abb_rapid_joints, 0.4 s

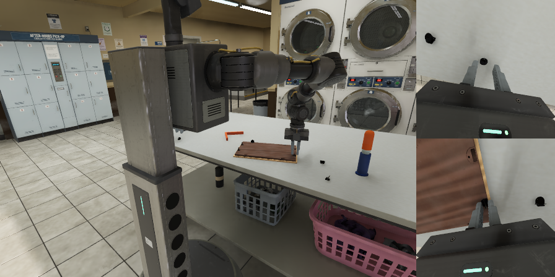R joints 90 30 -122 86 -58 2 -53, 550 -280 35, 0 0 -100, 35 -94 0, 13. L joints 85 70 -110 114 -62 -17 -46, 419 457 62, 14 1 -99, 6 -100 0, 34. Torso joints 736. Base. Camera -520 -654 492, 70 63 -32, 66 -75 -5
T_ROB_R: MoveAbsJ [89.7,29.8,-122.2,86.2,-57.6,1.8,-53.3], vmax, fine, tool0;
T_ROB_R: g_MoveTo 13.0;
T_ROB_L: MoveAbsJ [84.8,70.0,-110.1,113.7,-61.8,-17.0,-46.1], vmax, fine, tool0;
T_ROB_L: g_MoveTo 33.9;
Set_torso [736.3];
Set_base [0.0,0.0,0.0];

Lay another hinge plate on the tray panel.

T_ROB_R: MoveAbsJ [90.1,29.9,-122.1,86.6,-57.9,1.7,-53.0], vmax, fine, tool0;
T_ROB_R: g_MoveTo 14.4;
T_ROB_L: MoveAbsJ [84.0,69.6,-110.2,112.9,-61.0,-17.3,-45.8], vmax, fine, tool0;
